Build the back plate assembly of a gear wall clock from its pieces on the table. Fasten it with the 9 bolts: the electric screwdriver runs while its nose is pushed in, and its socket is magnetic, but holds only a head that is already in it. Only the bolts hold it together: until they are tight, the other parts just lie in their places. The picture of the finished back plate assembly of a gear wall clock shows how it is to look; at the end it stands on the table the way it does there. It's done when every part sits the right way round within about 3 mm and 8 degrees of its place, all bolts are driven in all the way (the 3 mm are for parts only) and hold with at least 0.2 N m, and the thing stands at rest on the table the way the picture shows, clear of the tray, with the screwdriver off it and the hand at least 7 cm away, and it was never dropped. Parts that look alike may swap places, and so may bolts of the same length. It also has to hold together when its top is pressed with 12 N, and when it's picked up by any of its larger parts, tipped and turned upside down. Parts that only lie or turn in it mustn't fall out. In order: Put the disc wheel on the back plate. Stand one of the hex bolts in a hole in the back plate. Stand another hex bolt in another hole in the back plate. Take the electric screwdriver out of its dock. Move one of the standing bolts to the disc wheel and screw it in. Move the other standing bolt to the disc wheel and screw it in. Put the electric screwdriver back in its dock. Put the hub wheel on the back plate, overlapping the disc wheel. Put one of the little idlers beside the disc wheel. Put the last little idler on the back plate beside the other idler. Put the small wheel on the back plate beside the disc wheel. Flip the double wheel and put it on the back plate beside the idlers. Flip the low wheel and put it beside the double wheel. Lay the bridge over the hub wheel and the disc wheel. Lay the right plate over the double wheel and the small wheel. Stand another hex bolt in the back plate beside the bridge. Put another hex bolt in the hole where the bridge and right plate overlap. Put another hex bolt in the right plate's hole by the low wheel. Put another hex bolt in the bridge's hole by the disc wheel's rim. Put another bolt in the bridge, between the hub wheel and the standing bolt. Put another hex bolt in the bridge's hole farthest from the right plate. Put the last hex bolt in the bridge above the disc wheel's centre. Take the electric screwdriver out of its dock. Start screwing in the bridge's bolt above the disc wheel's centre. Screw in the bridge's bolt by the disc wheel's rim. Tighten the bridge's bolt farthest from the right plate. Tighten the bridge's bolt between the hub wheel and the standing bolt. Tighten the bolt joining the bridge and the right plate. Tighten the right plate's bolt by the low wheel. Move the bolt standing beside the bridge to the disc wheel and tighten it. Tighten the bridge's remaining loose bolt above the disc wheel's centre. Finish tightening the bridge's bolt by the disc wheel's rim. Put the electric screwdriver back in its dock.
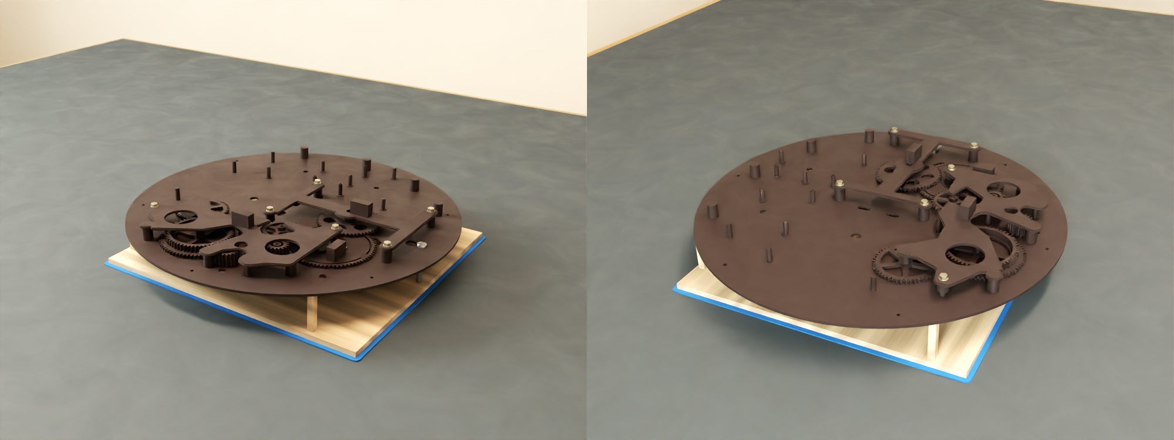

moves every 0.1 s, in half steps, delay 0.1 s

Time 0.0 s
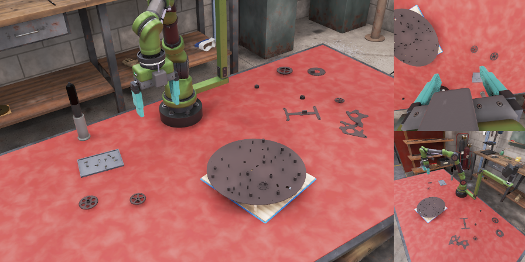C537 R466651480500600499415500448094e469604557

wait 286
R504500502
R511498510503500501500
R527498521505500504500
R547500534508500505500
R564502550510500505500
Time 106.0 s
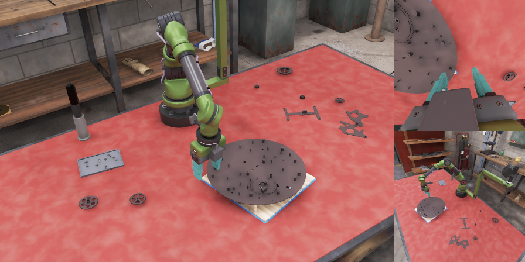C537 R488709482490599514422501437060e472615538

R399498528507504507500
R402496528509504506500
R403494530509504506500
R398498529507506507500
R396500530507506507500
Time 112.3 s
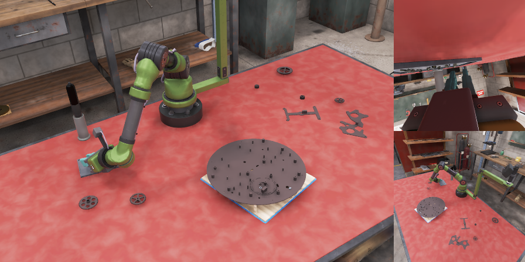C537 R392722513428547551443501418016e460633523

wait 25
R500494500500498500500
R503490501500496500500
R507492500500486500500
R510498501500474500500
R515500502498458501500
R524500501498448501500
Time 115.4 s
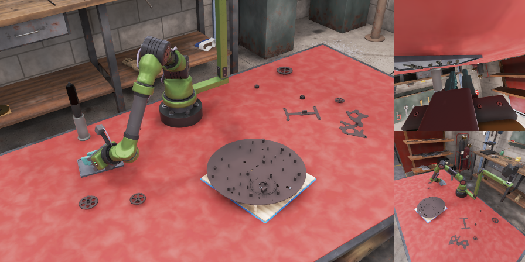C537 R394721513421547539456500410016e465627526

R529500501500450500500
R523502500500458500500
R514506500500474500500
R507508500500488500500
R503506501
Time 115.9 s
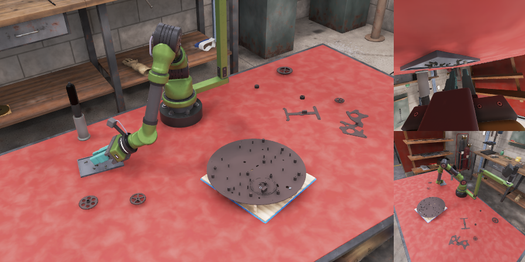C537 R400722514412547508491500400016e472623530

hold
hold
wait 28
R500500500500500500496
hold
hold
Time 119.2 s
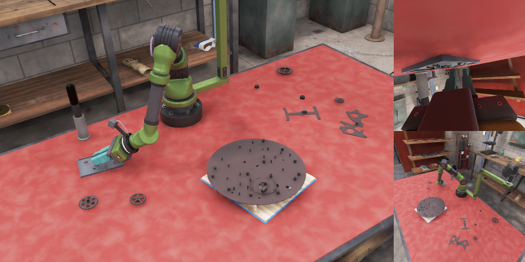C537 R400722514412547507491500400016e472623530

R500500500500500500506
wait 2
R499502498
R498506497
R497508495
R497508495
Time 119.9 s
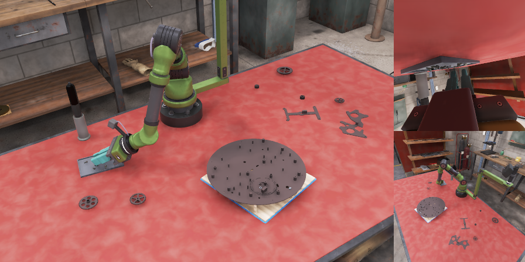C537 R400723513412547508491500400012e472624529

R499508498501500502500
R502506499
R502504499
R500504500
R500504500
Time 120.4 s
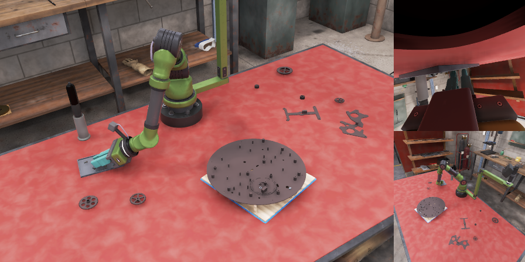C537 R400725513412546508491500400012e472626527

R500504500
hold
hold
R498500501
hold
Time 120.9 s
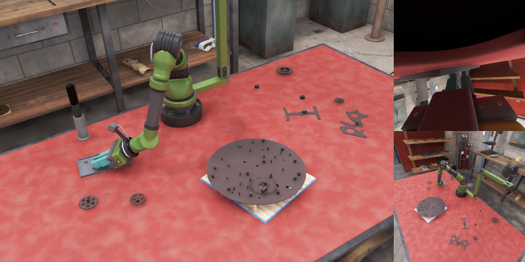C537 R400725513412547508491500400012e472626527

R500500500
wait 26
R500500500500500500487
hold
hold
hold
hold
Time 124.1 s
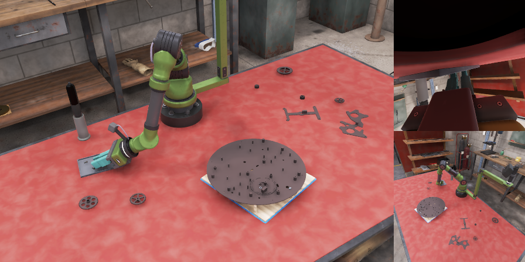C537 R400725513412547508491500400006e472626527

hold
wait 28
R500496500
R501488502
R510474501501500497500
R525460498499500494500
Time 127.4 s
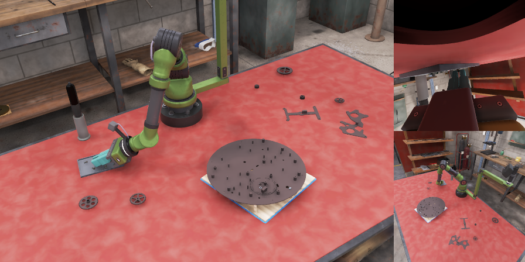C537 R400722513412547508492500400006e472623529

R548448501497500488500
R570440503498498482500
R589442503501498478500
R603454502500500477500
R610470502498500475500
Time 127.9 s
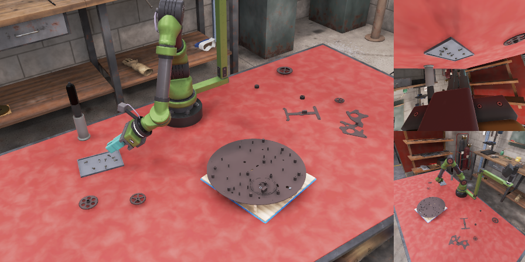C537 R421708513421562505493500400006e475607551

R613486503499498472500
R611496504499498472500
R609502505499500472500
R611506504499500472500
R613510500499498472500
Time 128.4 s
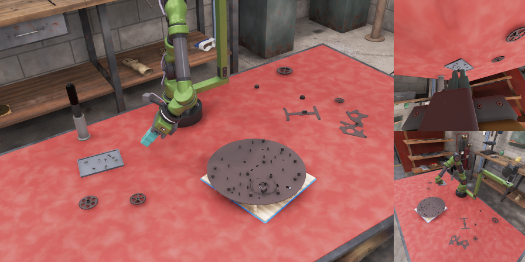C537 R454706514441581503495499400006e476602562

R615508499499498472500
R618506499498498471500
R617506502500500469500
R615504506501500471500
R614504509499498472500
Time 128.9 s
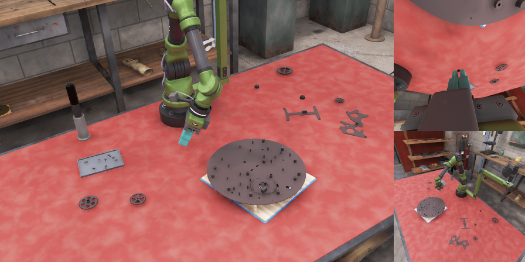C537 R486708515464593501496500400006e479602564

R616504508499498472500
R616506505499498472500
R613506503499498472500
R612504501498498471500
R612502501500500469500
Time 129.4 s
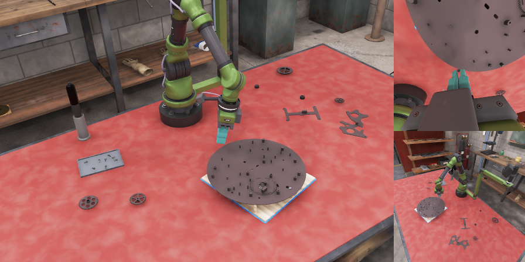C537 R513709516486599499498499400006e483603563

R610504502502500473500
R605506505500498474500
R588514504499498479500
R561530504499500484500
R537536503501500490500
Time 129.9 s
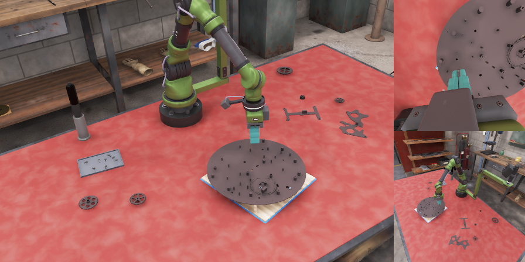C537 R538712516507600499499499400006e488606557

R514528500500500496500
R503516501
R500508500
hold
hold
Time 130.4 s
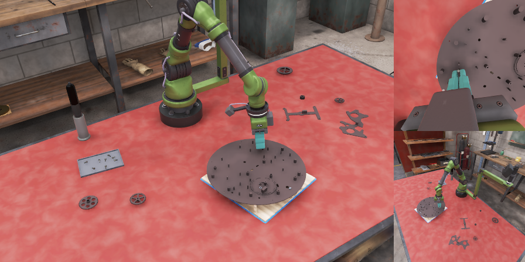C537 R540716517509600499499499400006e490608554

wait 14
R498504501
R496508500
R496506500
hold
hold
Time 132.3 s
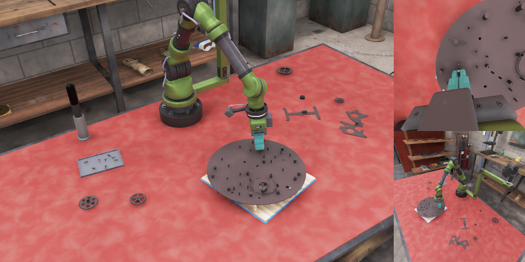C537 R539717517509600499499499400006e490608554

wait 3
R498504501
R498508501
R498506501
hold
hold
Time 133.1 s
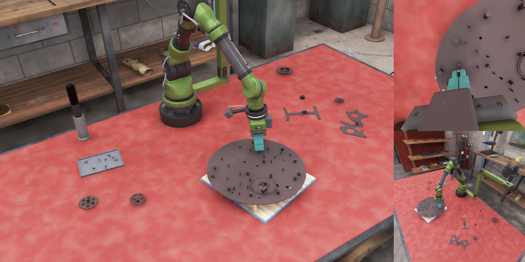C537 R539718517509600499499499400006e490608554

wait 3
R498502501
R497504499500500500515
R497506499500500500511
hold
R497500499501500502500
hold
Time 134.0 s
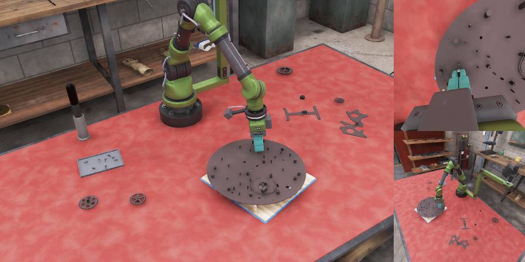C537 R539719517509600499499499400017e490608553

hold
hold
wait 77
R500494500
R498486501
R487472501500506507500
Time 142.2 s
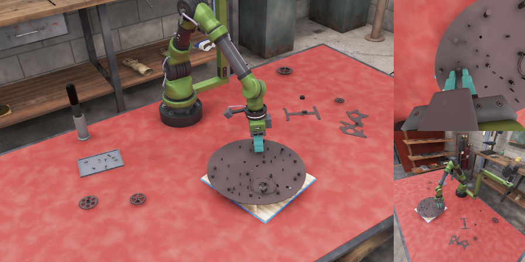C537 R539717517509600499499499400017e489608554

R469460500502512518500
R444460497503518531500
R417466495504526545500
R399478493510534553500
R388490495514538560500
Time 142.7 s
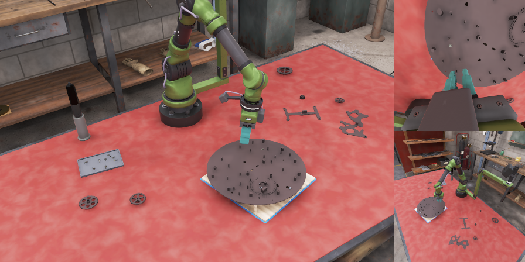C537 R521708516477597505478500402017e490606558

R382494501519538561500e522528456
R380494504524538561500
R383490505527538558500
R387488505531538556500
R392488504530532547500
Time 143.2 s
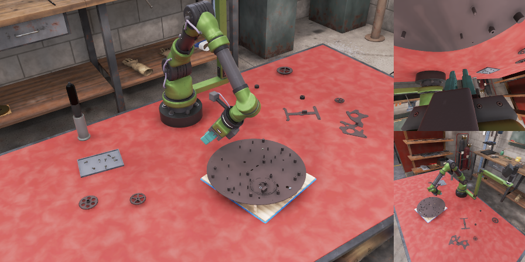C537 R489706517438567541445500417017e495616544

R396490504527526535500
R397496498519518523500
R399502493510510512500
R395502490
R393500487501500502500
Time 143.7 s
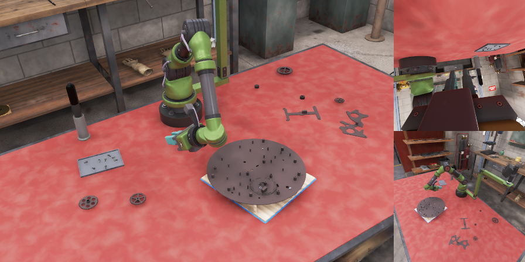C537 R460705516435547559433500426017e490621535

R393498487
R393498487
R395498490
R394498493
R394508493
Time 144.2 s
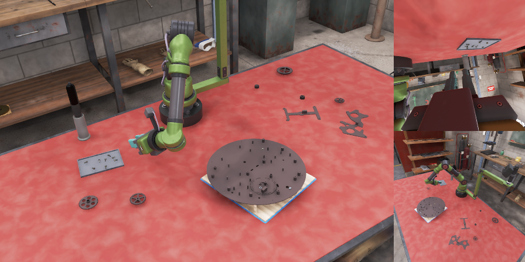C537 R431704514435547560433500426017e480621532

R396524492
R400540492
R406552493e450540465
R420556493
R436554493
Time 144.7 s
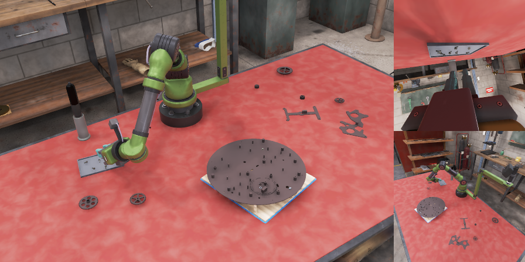C537 R404715512435547560433500426017e467630523

R460542492
R480526494
R492514495
hold
hold
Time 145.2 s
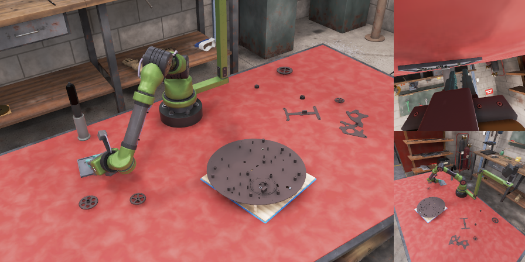C537 R398722511435547559433500426017e463636520

hold
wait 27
R500500500500498500500
R499504498500492500500
R500508496500486500500
R500512493500482500500
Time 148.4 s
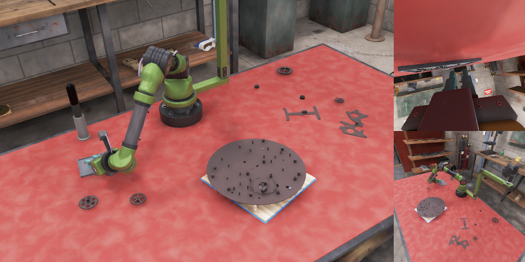C537 R398722511432547556436500423017e464636520

R500512493500482500500
R500510496500488500500
R499508498
R500508500
hold
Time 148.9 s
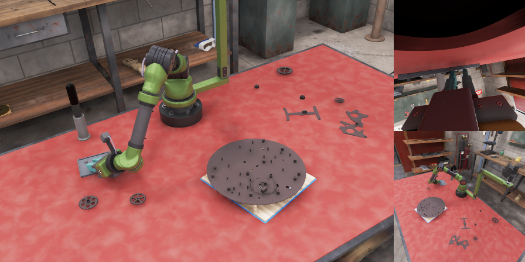C537 R398725510426547549445500417017e466636520

R501502502
hold
R500500500
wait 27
R500500500500500500483
hold
hold
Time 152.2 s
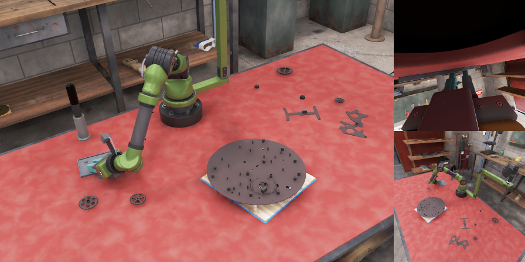C537 R398726510427547549445500417017e466636520

hold
hold
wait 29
R500498500
R500490500
R507478500499502498500
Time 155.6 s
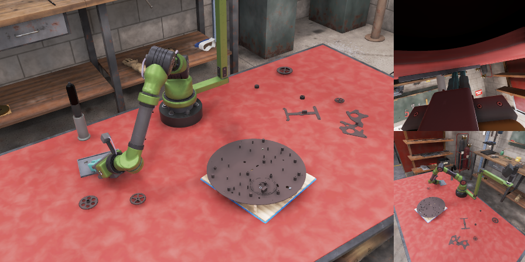C537 R398725510427547549445500417006e466635520

R522462501498504497500
R540448503496508493500
R564440505493512488500
R585444504489516486500
R597456501488518484500
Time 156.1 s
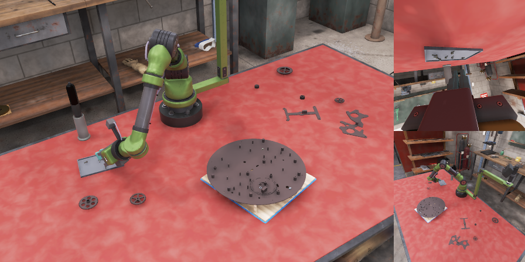C537 R412711510435556551438500422006e470622530

R602470500488520484500
R604484501485520483500
R606494500485520483500
R610500499485520483500
R614502497483520485500
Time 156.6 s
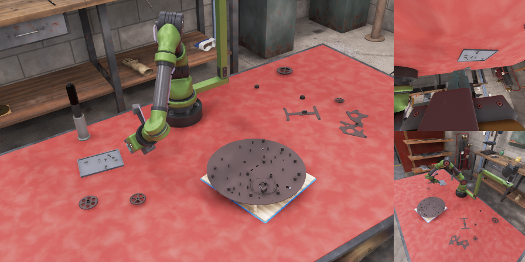C537 R441707510454572552425500434006e475615538

R614504494482520486500
R613506495482520486500
R609506498482520486500
R606506500480520487500
R609504498481520488500
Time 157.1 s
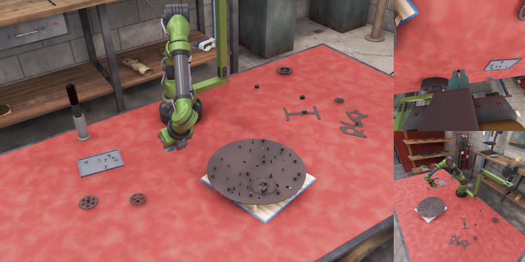C537 R475708509475587543413499451006e479611544

R611502497481520488500
R608500496479520489500
R606500495478520490500
R606500495478520490500
R608502496478520490500
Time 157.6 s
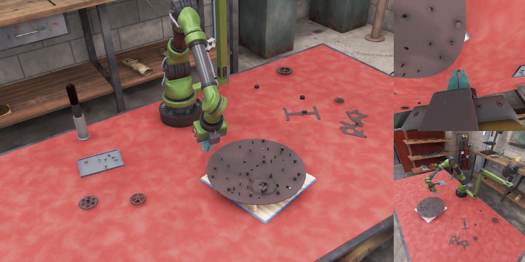C537 R501708508489595530406499467006e485609549

R609502498479518492500
R609502498477518493500e524500511
R608502496477520493500
R606502492478520495500
R606502492476520496500
